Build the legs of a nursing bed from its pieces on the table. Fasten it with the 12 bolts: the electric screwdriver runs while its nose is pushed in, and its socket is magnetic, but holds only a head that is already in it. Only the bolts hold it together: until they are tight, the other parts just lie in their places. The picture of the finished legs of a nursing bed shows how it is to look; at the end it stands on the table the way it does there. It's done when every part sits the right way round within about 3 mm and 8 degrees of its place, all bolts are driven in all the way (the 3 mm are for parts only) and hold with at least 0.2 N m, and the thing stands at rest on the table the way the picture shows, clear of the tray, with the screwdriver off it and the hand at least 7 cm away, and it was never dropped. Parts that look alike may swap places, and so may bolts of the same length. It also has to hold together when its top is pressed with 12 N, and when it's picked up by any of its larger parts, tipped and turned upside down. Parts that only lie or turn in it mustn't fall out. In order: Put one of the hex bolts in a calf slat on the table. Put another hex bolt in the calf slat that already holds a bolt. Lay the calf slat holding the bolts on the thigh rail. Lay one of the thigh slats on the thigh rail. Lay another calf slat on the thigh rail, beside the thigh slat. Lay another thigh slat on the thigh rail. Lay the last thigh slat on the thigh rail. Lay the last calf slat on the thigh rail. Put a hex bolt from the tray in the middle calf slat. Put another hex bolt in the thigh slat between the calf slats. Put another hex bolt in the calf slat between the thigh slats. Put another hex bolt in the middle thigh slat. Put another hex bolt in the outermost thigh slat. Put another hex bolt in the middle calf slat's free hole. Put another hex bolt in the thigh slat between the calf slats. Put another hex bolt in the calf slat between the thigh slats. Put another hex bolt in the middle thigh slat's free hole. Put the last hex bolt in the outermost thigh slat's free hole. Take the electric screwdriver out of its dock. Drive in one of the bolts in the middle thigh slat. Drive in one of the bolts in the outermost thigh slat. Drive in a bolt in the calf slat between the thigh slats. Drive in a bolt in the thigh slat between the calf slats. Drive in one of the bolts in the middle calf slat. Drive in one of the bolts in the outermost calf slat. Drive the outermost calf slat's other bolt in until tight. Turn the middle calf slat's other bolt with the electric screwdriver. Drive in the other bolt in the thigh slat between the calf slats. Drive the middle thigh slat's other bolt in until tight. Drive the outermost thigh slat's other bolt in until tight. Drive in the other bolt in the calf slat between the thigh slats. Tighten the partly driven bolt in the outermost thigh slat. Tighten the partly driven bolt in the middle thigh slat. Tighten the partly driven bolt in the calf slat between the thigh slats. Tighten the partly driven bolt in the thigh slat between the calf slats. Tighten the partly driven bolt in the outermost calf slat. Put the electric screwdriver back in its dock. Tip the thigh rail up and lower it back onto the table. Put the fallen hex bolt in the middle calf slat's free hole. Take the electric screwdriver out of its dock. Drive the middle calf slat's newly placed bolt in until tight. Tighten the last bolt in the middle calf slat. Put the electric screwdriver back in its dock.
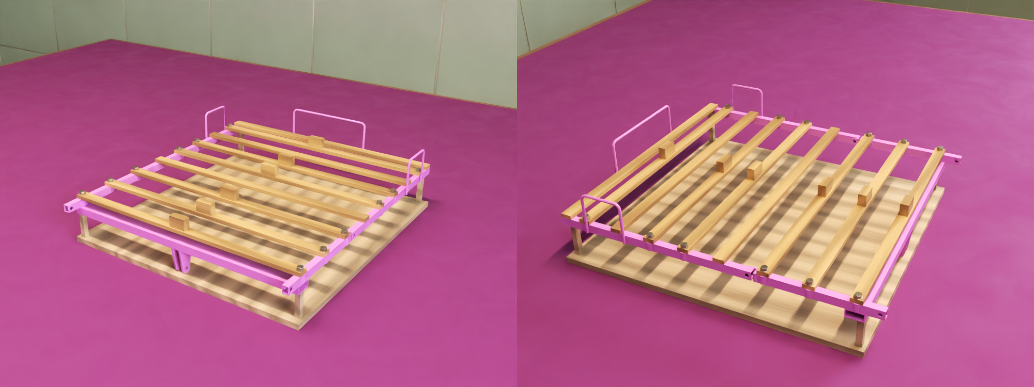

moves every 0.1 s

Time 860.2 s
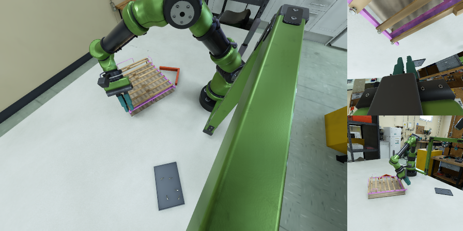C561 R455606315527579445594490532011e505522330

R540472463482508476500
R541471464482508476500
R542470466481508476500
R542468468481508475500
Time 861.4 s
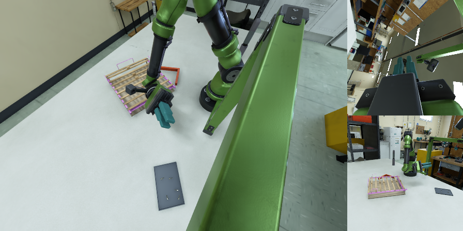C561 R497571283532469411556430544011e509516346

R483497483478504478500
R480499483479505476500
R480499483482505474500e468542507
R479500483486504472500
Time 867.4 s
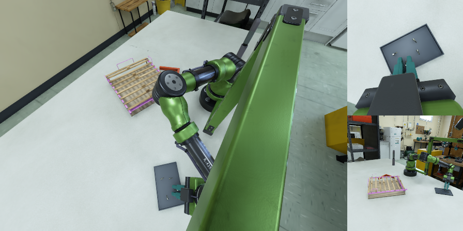C561 R502628242442581505509500600011e498557302

hold
hold
R500500500500500500497
hold
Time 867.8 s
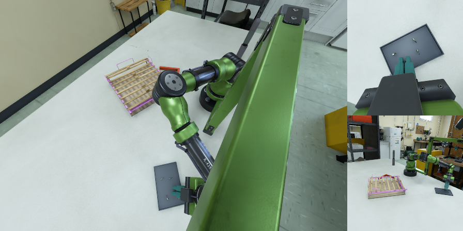C561 R502628242442581505509500600006e498557302

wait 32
R500498500
R499493501500500501500
R494485503500499502500e499492505
R484477506501498505500
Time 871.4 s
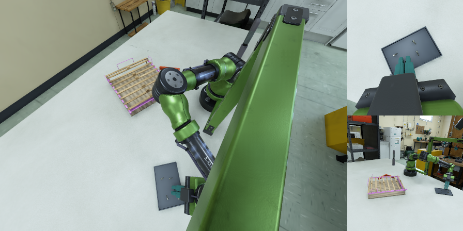C561 R502626242441580505508500600006e497555303

R473469509502496509500
R464465512503495513500e495482519
R458464513503494515500
R457465514503494516500e493487524
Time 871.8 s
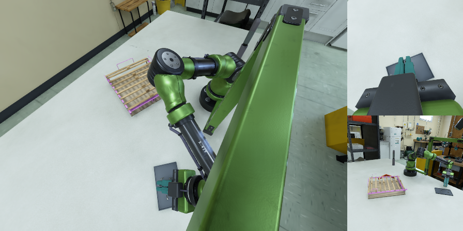C561 R487611247427569503501497600006e495548311

R457465514503494517500
R456466514504494517500e492492526
R456467516505493517500
R457470520508493518500e490498530
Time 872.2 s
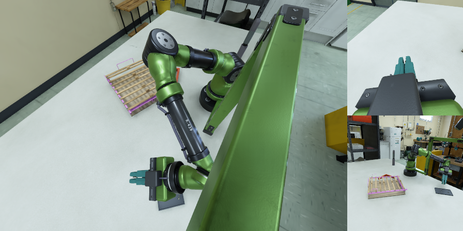C561 R470598252414552499494492600006e492544323

R457471522511492520500
R456472523512492521500e491502534
R456472524513492521500
R460475526515492520500e496498537
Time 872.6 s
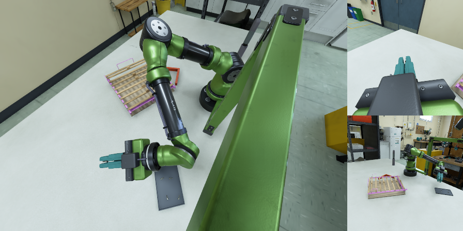C561 R452586262403525494487474596006e488544337

R464477528517491520500
R468480529520492520500
R470483529522493520500
R473486530523493519500e512482526
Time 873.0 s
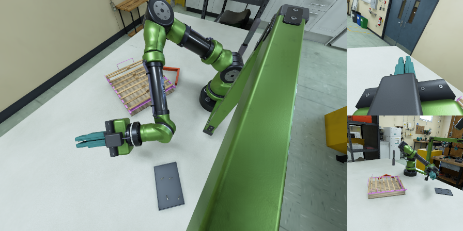C561 R437577273401499485488446583006e490538351

R476487531524493518500
R481490532525494517500
R485492532525495516500
R488494533526496514500
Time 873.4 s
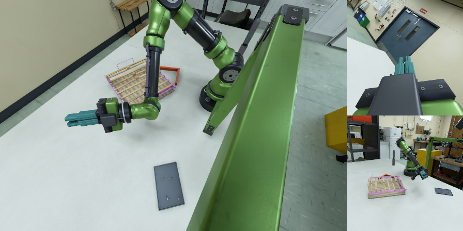C561 R427572289407479470502416554006e497530359

R490494534526497514500
R493494535525498516500
R497495534524498517500
R500497533525498514500
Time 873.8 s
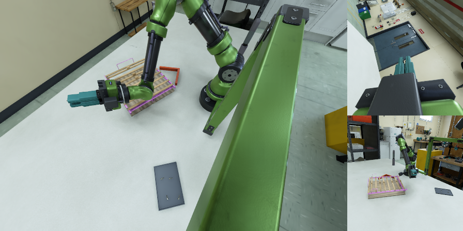C561 R424570302413473460519405524006e503523363

R501499533527499510500
R502501536529499503500
R505504539529499499500
R508506544529500499500
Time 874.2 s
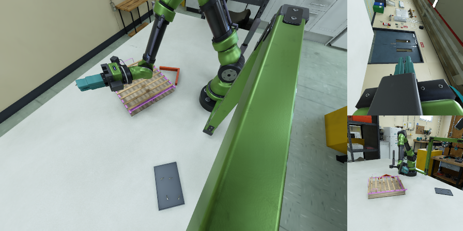C561 R425570319417486447529406480006e515514363

R512508548529499500500
R514509550530498501500
R515510550530498500500
R518512548528498499500
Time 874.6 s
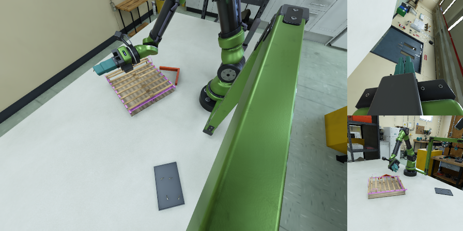C561 R429573337417506444530421446006e526508363

R522514546526497498500
R525517545524497498500
R525518545523497497500
R526520545523497497500
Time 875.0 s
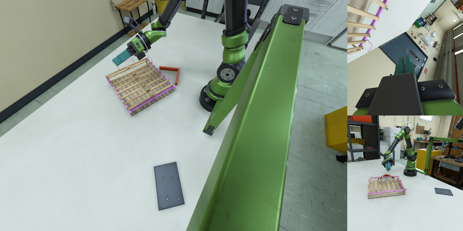C561 R439580358420529448531446422006e532505363

R526521545522497496500
R527524544520497495500
R528526543518497495500
R530529538517497494500
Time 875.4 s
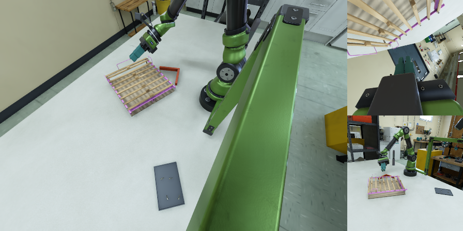C561 R450589377424548457532471410006e534505366

R532530535516497494500
R532531535515497494500
R532532536514497493500
R531531534514497493500
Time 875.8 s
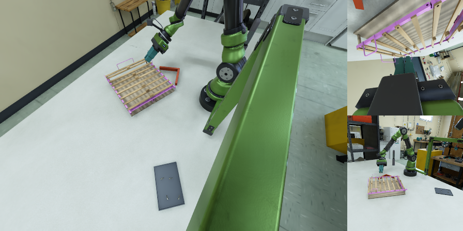C561 R465604395432565467536491407006e532507370

R527529530513497495500
R520525521509498496500
R512520513505499497500
R505514507503500499500
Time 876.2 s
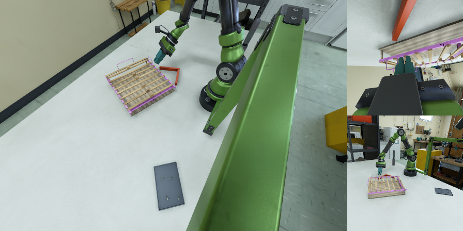C561 R474614404437573475538501408006e529510375

R501508502
hold
hold
R500500500
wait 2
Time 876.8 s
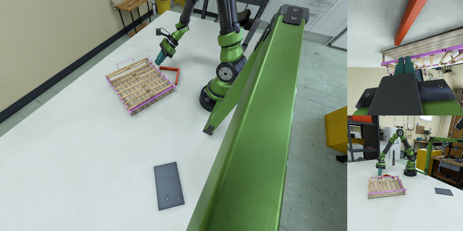C561 R475617405437574476538502408006e528511376

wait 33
R499500500
R498500499
R497500497499500500500
R496500496
R495500496499500500500
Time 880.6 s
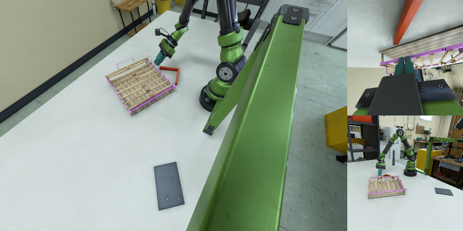C561 R474617404437573475538502408006e528511376

R496500497499500500500
R497501498
R498502499
R499502500
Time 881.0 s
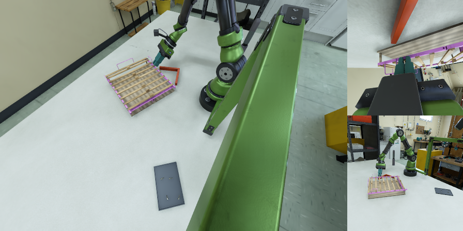C561 R472617403437573474538501408006e527511376

R500502500
hold
hold
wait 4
R500501500
